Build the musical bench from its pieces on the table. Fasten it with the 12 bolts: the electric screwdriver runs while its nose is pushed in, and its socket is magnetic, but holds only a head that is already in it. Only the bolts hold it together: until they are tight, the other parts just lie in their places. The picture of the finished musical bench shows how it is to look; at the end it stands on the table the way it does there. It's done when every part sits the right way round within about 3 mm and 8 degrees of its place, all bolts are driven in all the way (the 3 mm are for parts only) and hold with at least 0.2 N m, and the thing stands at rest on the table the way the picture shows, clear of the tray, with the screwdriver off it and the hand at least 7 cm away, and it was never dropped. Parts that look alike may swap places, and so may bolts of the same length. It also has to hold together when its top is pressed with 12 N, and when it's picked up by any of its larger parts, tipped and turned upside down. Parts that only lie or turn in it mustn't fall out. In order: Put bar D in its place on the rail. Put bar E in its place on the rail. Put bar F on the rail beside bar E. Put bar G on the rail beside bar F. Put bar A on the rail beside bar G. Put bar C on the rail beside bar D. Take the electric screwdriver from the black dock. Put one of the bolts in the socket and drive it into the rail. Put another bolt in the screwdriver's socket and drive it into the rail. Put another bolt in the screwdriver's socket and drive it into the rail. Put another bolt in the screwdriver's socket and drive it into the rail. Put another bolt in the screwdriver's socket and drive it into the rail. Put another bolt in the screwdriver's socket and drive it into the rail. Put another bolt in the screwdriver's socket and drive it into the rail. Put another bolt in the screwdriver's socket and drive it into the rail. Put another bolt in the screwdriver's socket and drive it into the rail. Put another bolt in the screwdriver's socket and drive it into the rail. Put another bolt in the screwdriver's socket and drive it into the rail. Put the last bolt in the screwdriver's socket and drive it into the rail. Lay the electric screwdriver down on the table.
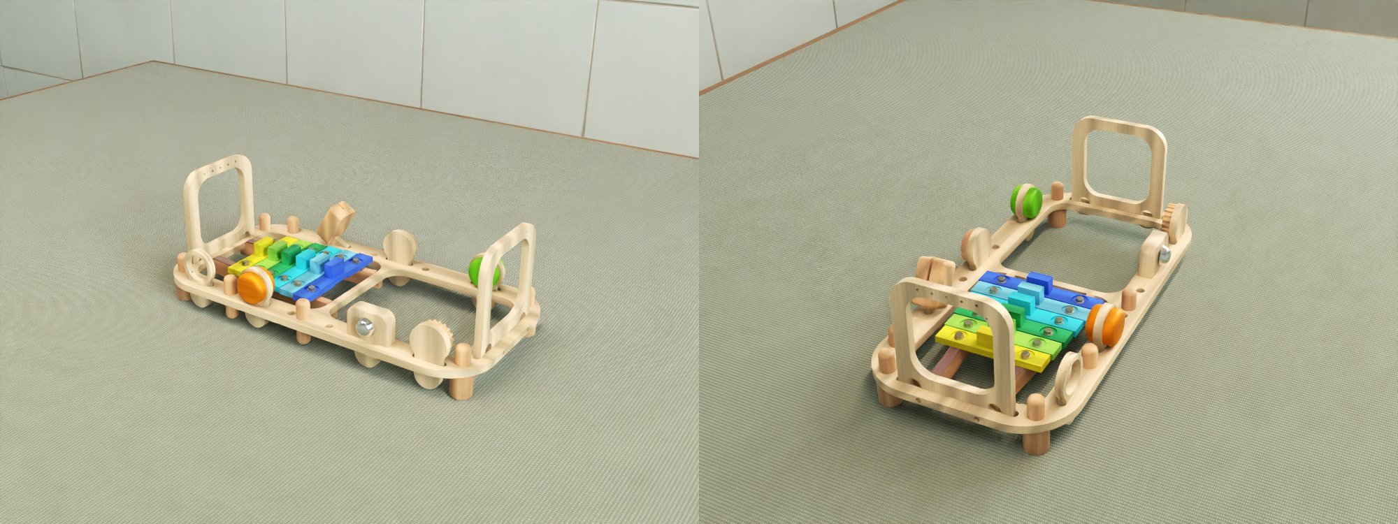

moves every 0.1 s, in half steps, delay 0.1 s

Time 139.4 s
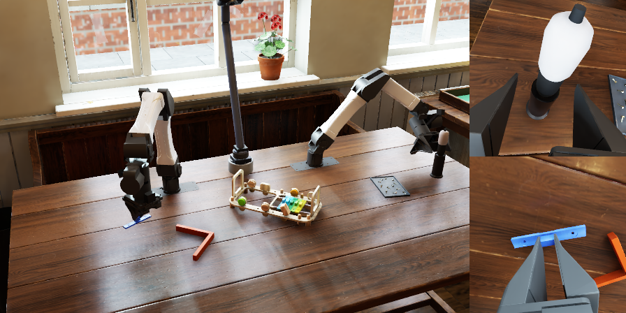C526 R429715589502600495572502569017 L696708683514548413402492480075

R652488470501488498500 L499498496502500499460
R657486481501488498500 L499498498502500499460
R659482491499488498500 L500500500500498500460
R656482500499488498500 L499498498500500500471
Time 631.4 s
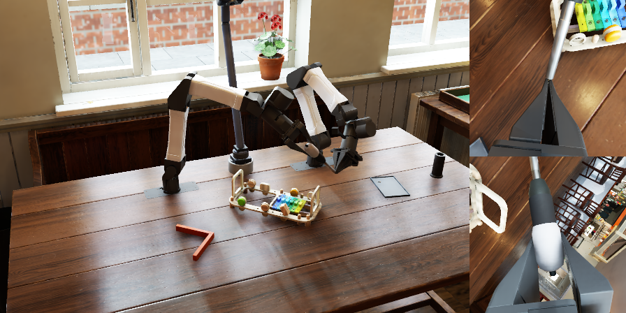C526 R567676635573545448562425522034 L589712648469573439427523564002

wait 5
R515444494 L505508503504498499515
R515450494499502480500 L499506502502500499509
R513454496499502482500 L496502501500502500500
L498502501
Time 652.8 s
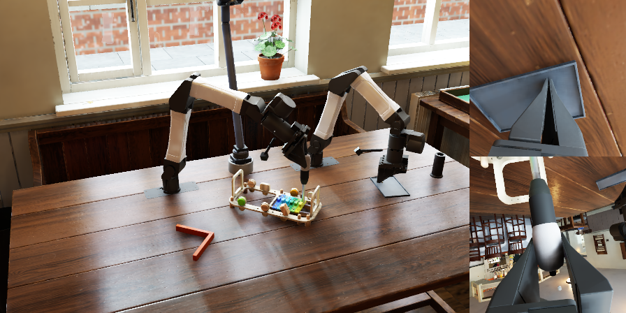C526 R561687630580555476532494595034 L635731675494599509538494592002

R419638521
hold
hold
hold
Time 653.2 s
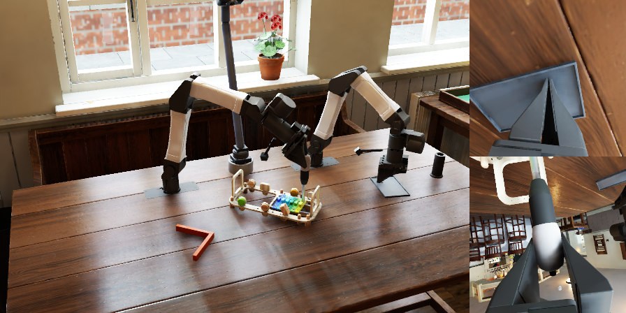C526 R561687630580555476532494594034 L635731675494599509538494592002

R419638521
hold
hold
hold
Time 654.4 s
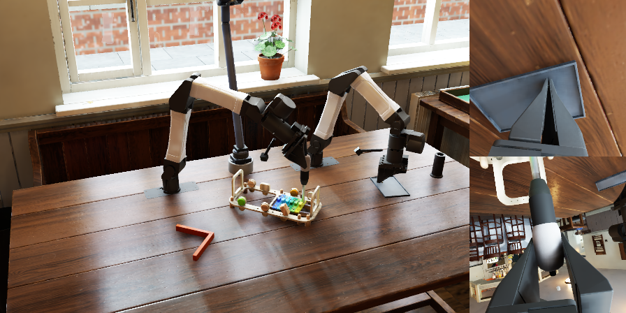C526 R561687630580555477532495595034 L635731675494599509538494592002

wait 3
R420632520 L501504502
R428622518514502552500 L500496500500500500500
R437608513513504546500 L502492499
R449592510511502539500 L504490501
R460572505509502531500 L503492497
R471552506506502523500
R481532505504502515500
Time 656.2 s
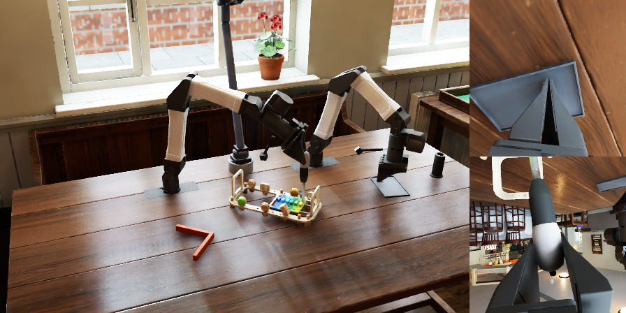C526 R561686636581549467532510594034 L634730675494599509539494592002

R495504541472500495500 L472458473488530510500
R497504540472500495500 L455458465483544515500
R496504538472500495500 L443464458479554520500
R498502536471500493500 L435474454477562523500
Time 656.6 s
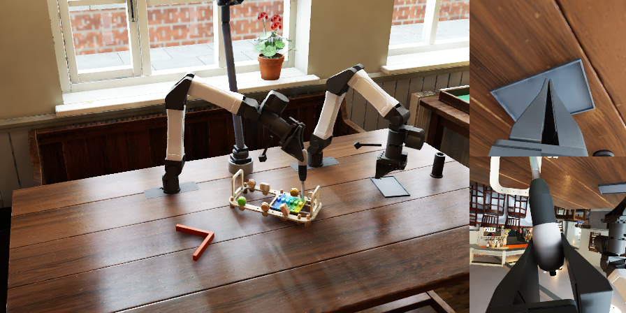C526 R560687643581541459533525591034 L629724671488599503555504583002

R500498531475502490500 L431482453476564525500
R504486524478502489500 L427486454474566526500
R508466514487504485500 L426490456472566526500
R509448510493502483500 L425492461470568527500
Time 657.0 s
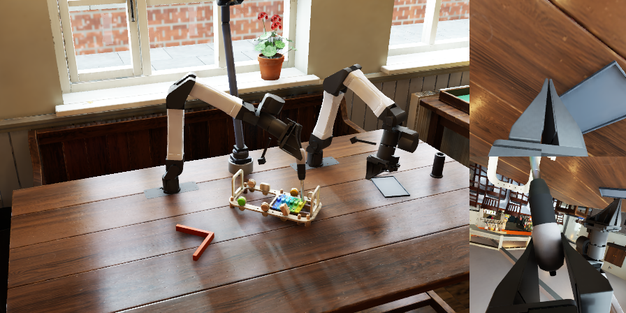C526 R560689648582534453534537586034 L617721663473596496580525555002

R508444508 L421490464470566527500
R505438505500502484500 L418490467468564526500
R503418497503504481500 L415488470468564526500
R496394487510506475500 L411486473466564528500
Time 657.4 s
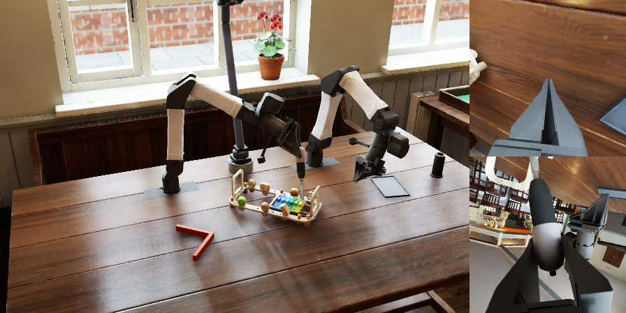C526 R559688649582534453534538586034 L606720657458591492589542519002

R483374476522506467500 L409484478466562528500
R464368460534506459500 L407484480464560529500
R442374448545508454500 L404484483463558531500
R425380446555508452500 L401484486463558531500
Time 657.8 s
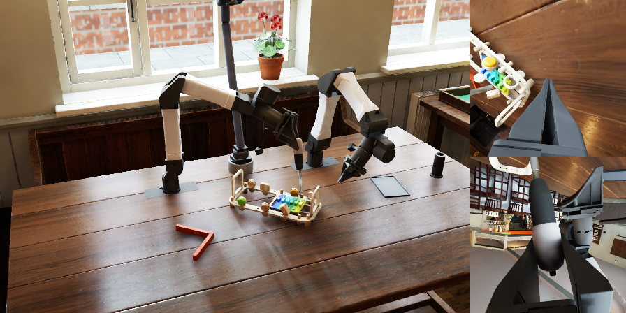C526 R555677646583533455538524589034 L591718652441581493580556476002

R410382454558508449500 L399482489461558532500
R404390467559506450500 L398480491460556534500
R405400481556504453500 L396474493458554535500
R414412491550502455500 L396470498458550537500
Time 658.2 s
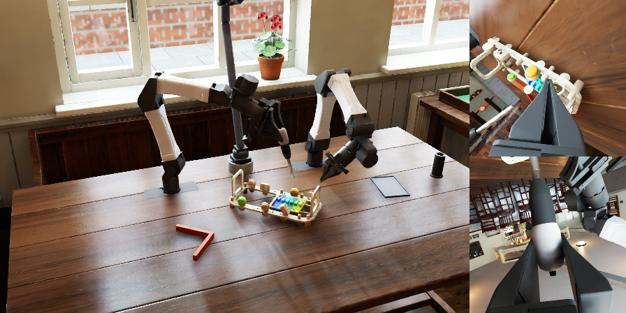C526 R538663637588530463544478587034 L572715649424565501549558435002

R434430502539502460500 L394466500456548537500
R457446508524502468500 L399462501458544537500
R484456509511502474500 L409458500462538534500
R500458508500500477500 L423456501468530528500
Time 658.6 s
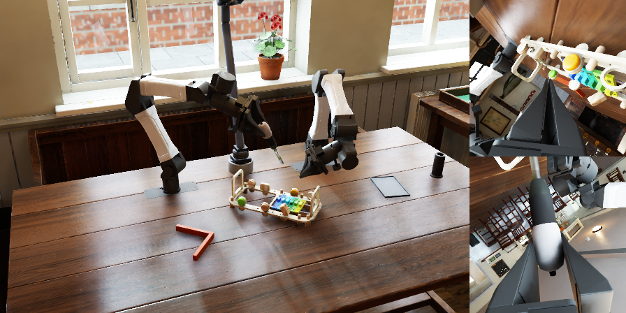C526 R527659637591528468542453578034 L557710649414550508519548414002

L443456495478518519500
L460460492486510510500
L479470491
L488478493
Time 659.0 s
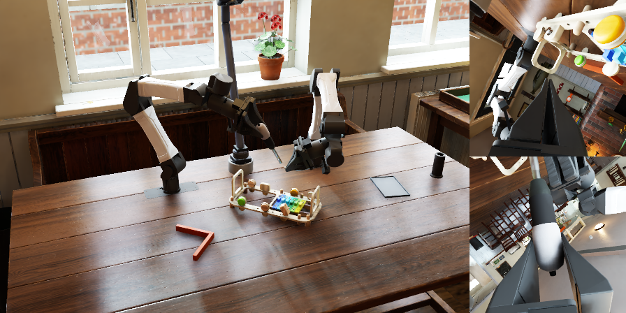C526 R526660638591527468542451576034 L546703649410541514501536407002

hold
hold
hold
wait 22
L496492501498500501500
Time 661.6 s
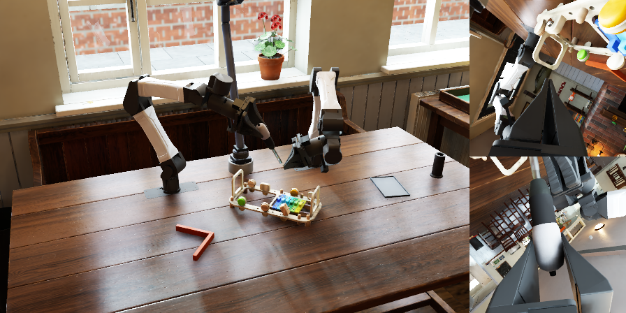C526 R526660638591527468542451576034 L545702648410541514501535406002

L498490499498502499500
L496490495497502497500
L496488493497502497500
L495490495497502497500
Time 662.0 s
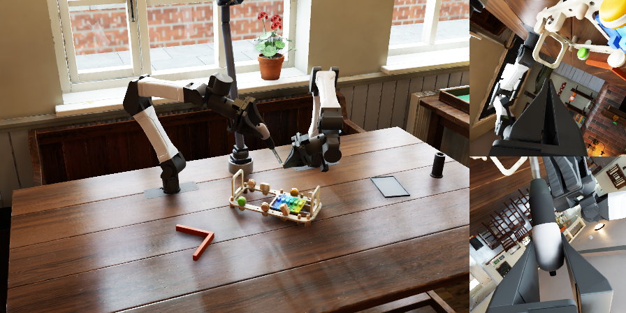C526 R526660638591527468542451576034 L544700648411542515501534406002

L495490495497502497500
L497492497
L497492497
R509450502495498481500 L498492499
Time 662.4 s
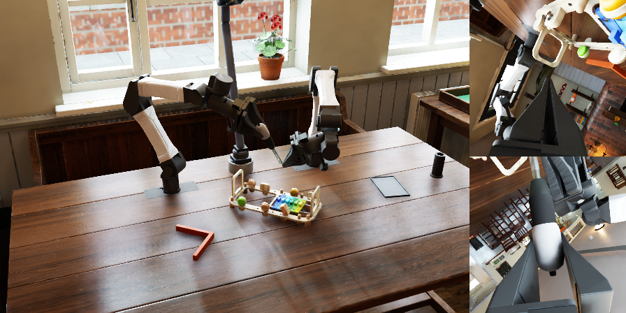C526 R526660638591527468542451576034 L544699647411543515501533406002

R509452502 L498492499498500501500
R509454504495498483500
R507458504 L496492499
R507460504496498485500 L494490500497500503500
R507462504 L493490498
R508464506496498487500 L491492498497500505500
R508466506 L489492499
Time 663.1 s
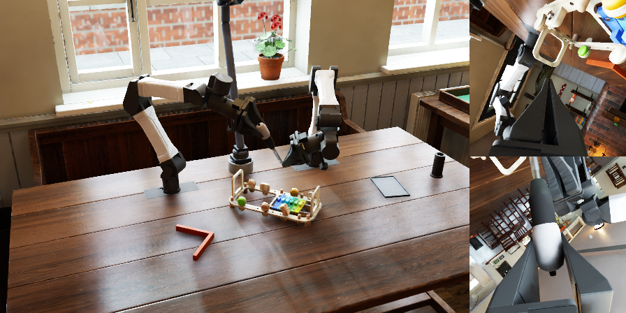C526 R526660638591527468541451576034 L543699647411543515500534406002

R508468506499496488500 L489490497496500507500
L486488496
R508468506499498488500 L484488496
R510472507504502491500 L487492497492494500500
R509474504509510493500 L489494497488490493500
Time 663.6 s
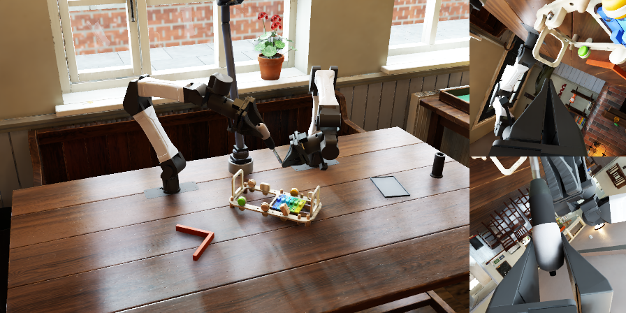C526 R526660639591527468542451576034 L543699647411543515500534406002

R511472503511518495500 L493492496484484486500
R511472503513522494500 L494490493481480484500
R513472503515526496500 L493488491480474487500
R513474503517526495500 L492488492478472489500
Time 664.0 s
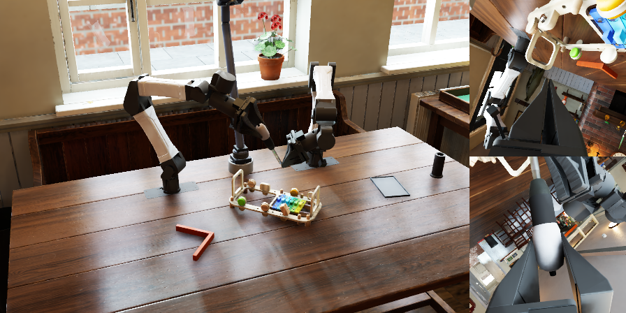C526 R526661638585533459553447567034 L544701647416554502514526404002

R514476504520526497500 L491488490478472494500
R514478504520526497500 L491486490476474494500
R514476504520528497500 L492486488476474494500
R514478504517526495500 L494484485474474495500
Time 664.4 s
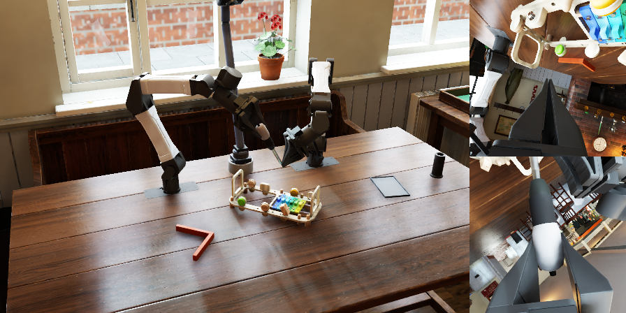C526 R526661638574542449566444550034 L544702646422560482533514407002

R514478504517526495500 L493484483474472495500
R516480504517526495500 L491482484474474495500
R514482504513518496500 L492478486479482498500
R512482505 L492474488
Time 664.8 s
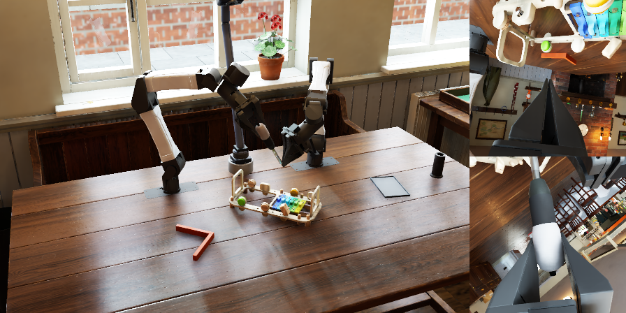C526 R526661637564550441575444535034 L544703646430562465548504412002

R511478503503504489500 L495480491490498503500
R513472501501502487500 L496488495494500502500
R513466501498502486500 L499498498496500501500
R514462498498502484500 L502504501498500501500
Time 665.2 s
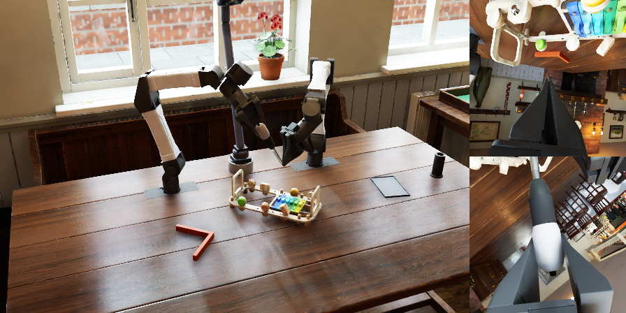C526 R526661637561551440577443530034 L545702645433563461552502414002

L504508505
L504510505
hold
hold
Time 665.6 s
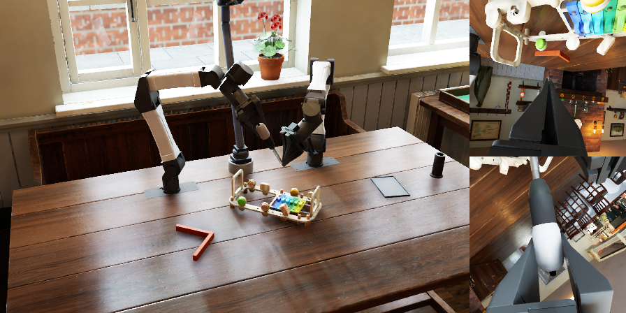C526 R526661637561552440577444530034 L545703645432562460551501414002

hold
hold
hold
hold
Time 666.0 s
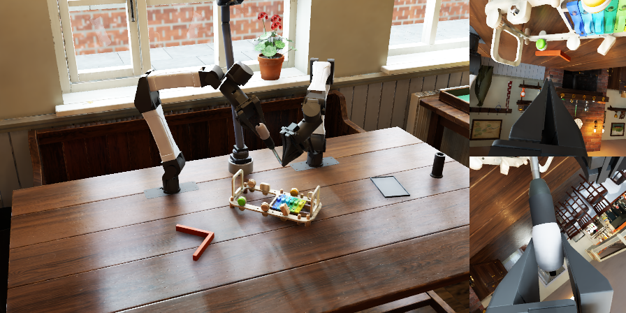C526 R526661637561552440577444530034 L545703645432562460551501414002

hold
hold
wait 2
L503504503502500499515
R512460497 L501500496500500500508
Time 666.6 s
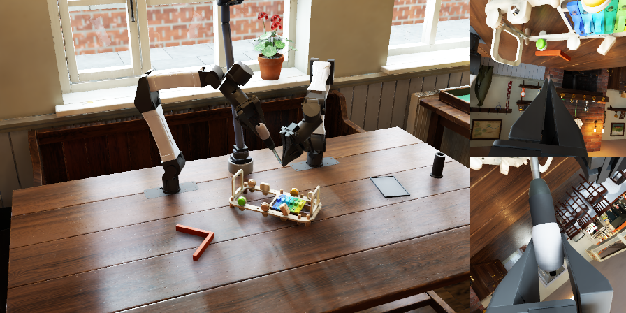C526 R526661637561552440577444530034 L545703645432562460551501414004

R512460497497502482500 L500496494
L500496492498500501500
L503494495
L506492498
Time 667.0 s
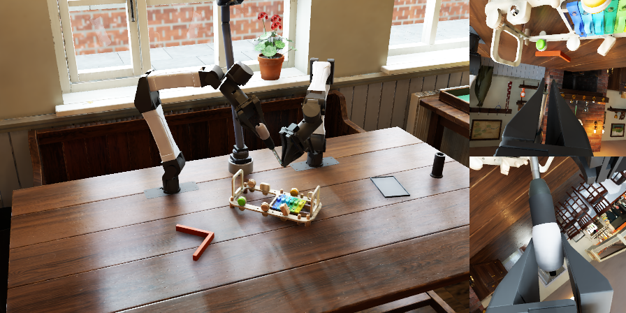C526 R526661637561552440577444530034 L545703645432562460551501414010

L512488507
L521484515500500500500
R511458495 L537486515504494499530
R512454490498502484500 L555496505510484497500
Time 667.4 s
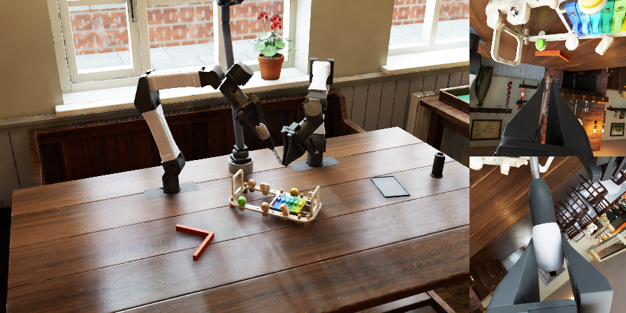C526 R526661637561552440577444530034 L547702646433562460552501414010

R519450486495496489500 L578502495517470495500
R530446479492488494500 L595502484525456493500
R552450471487478504500 L607502474533446491500
R578458466481466514500 L616506470537438490500
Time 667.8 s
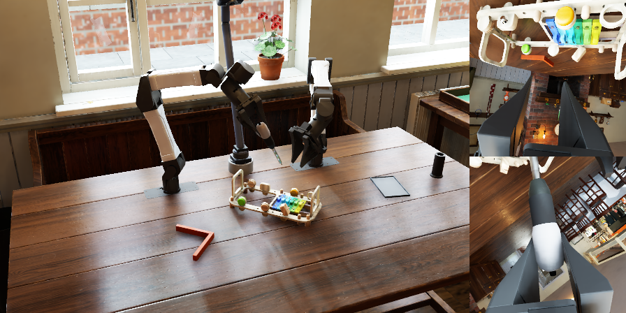C526 R527660635561554442578448534034 L561702645443569455568508427040

R601470460477456521500 L624510476539436489500
R612486454473446524500 L629512487539434489500
R614502446472442525500 L634510498539434491500
R610518440471440523500 L633510509539434491500
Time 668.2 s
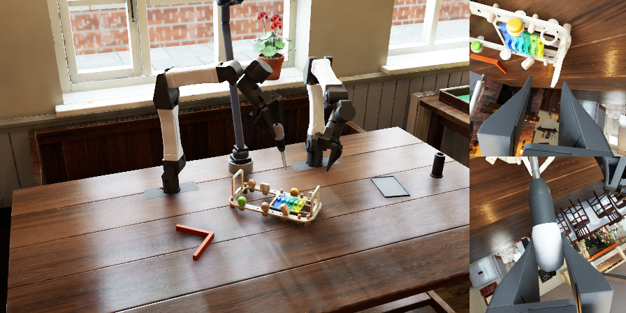C526 R543661630565560454573469561034 L582703641466583455591516461040

R603528436472442518500 L632508519540434493500
R592536437475448513500 L628506529540434493500
R574540444479458508500 L627504537540434493500
R550540455484472502500 L625506548540434495500
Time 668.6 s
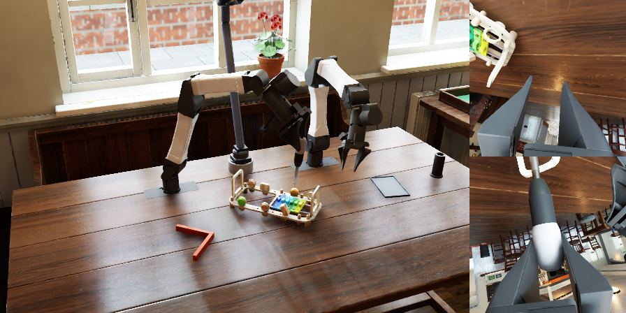C526 R558671620568567469551489585034 L604705645486593466599516503040

R530528467489484497500 L622508557540434495500
R518504476491492490500 L621510568541434497500
R512488484 L613508572539438498500
R511482487 L603504573535442499500
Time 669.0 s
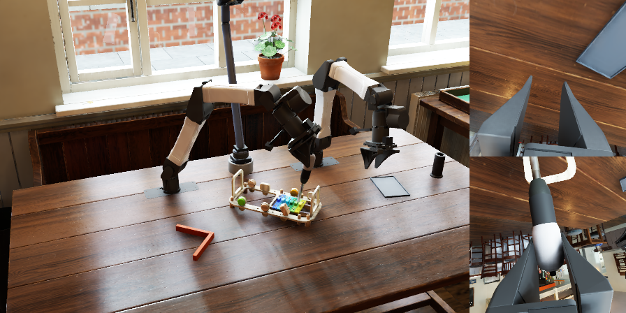C526 R562680615567569473542494590034 L625706655498599487589508544040

R509476489 L582500564529452498500
L559498548522466498500
L538498531514478498500
hold
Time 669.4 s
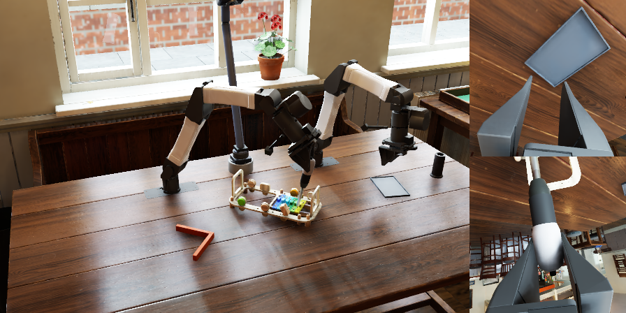C526 R561683615567570473542494590034 L638706665500600503574498567040

hold
hold
hold
hold
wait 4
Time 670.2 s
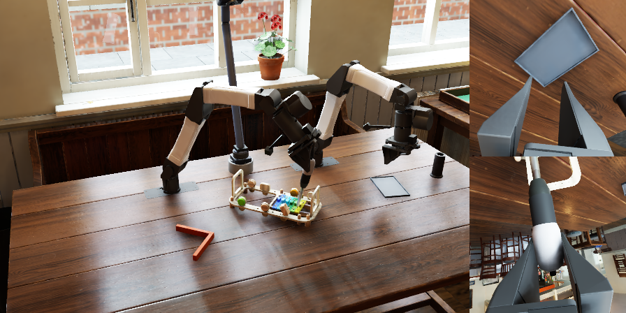C526 R561683615567570473542494590034 L639706666500600505573497569040

hold
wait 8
R512460492
R512464490
R512466490
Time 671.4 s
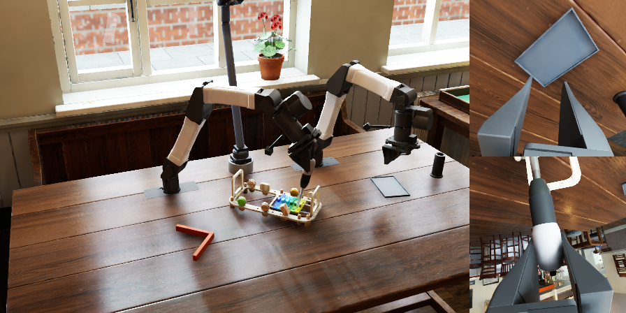C526 R562683615567569473542494590034 L639706666500600505573497569040

R512466490
R512466490
R512464492
R512466492
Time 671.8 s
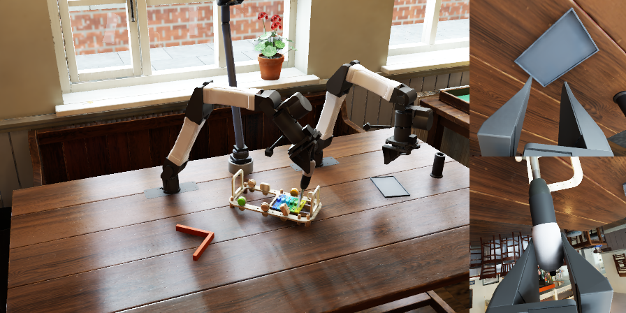C526 R562684614567569473542494590034 L639706666500600505573497569040

hold
R512464492
R512464492
R512466492
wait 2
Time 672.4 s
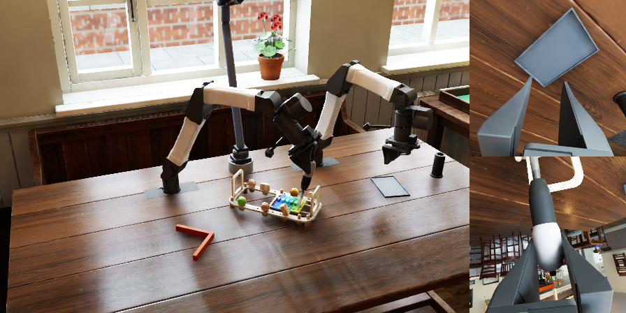C526 R562684614567569473542494590034 L639706666500600505573497569040

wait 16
R512466497492500486500
R509466502489498484500
R501466502488500480500
R493462506488500478500
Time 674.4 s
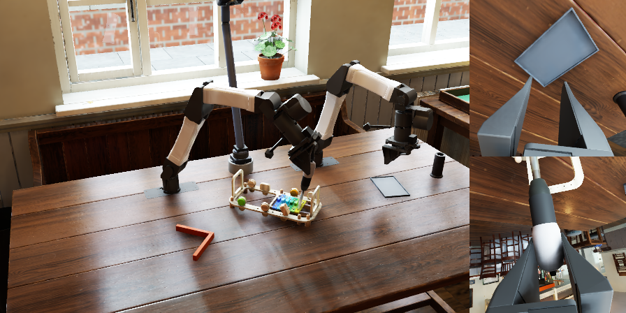C526 R562685615568568473542494591034 L639706666500600505573497569040

R490462507489502476500
R487468506489502476500
R485472506490502478500
R484478511490500480500
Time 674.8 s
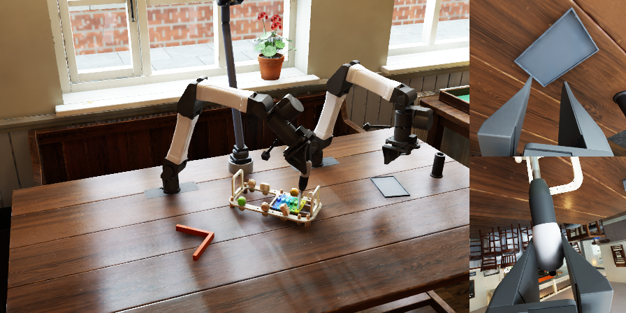C526 R559685616573562470542494591034 L639706666500600505573497569040

R481490507
R477506506496502493500
R474528509501502504500
R468550513506500515500
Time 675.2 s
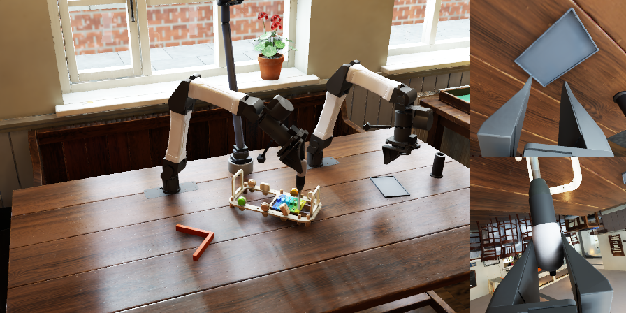C526 R555685617577555468542494590034 L639706666500600505573496569040

R461574517509500526500
R452592522513500534500
R440610523518502543500
R431626528520502548500
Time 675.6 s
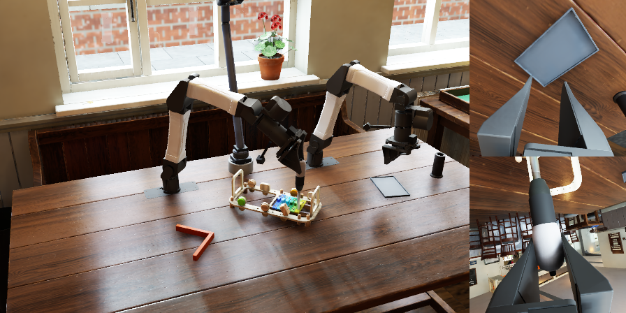C526 R555686618577556468542494591034 L639706666500600505573497569040

R425632529521502552500
R423634530521502554500
R423634528
hold
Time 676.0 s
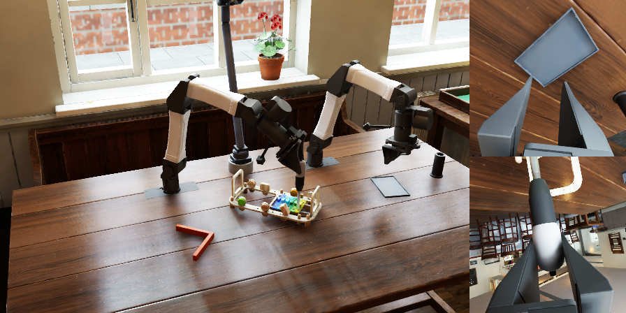C526 R555686618576556468542495591034 L639706666500600505573496569040

hold
R421632530
hold
hold
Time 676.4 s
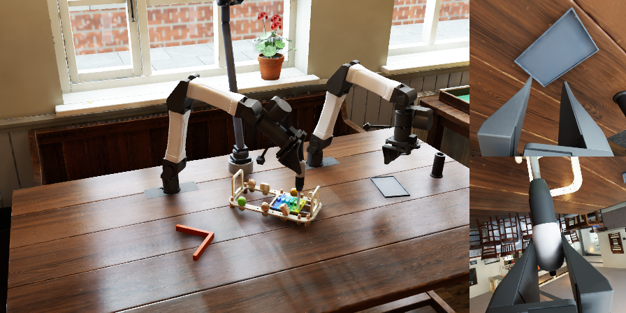C526 R555686618576556468542495591034 L639706666500600505573496569040

hold
R421634528
hold
hold
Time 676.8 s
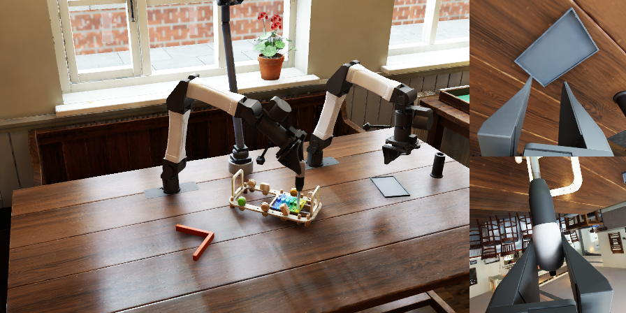C526 R555687618577556468542495591034 L639706666500600505573496569040

R423634530
hold
hold
R421634528
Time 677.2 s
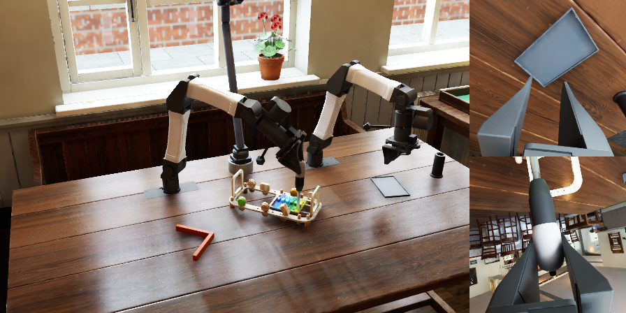C526 R555687618577556468542495591034 L639706666500600505573496569040

hold
hold
hold
R423634530
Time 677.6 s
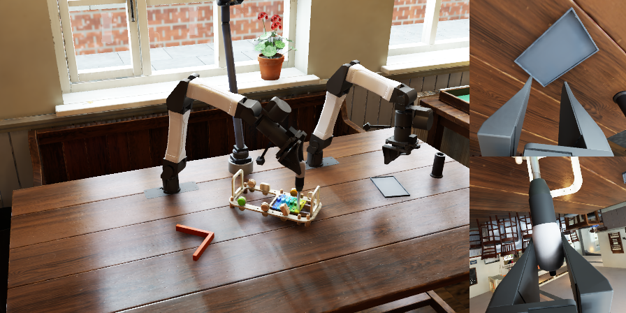C526 R555687618576556468542495591034 L639706666500600505573496569040

hold
hold
hold
hold
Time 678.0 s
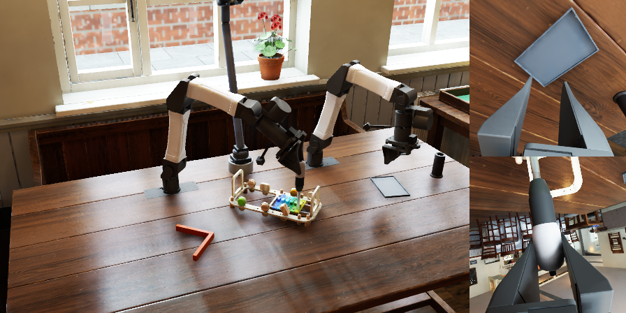C526 R555687618577556468542495591034 L639705666500600505573496569040

hold
hold
R423636530
hold
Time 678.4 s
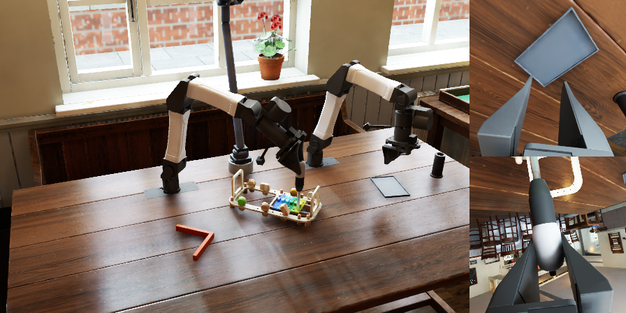C526 R555687618577556468542495591034 L639705666500600505573496569040

hold
hold
hold
hold
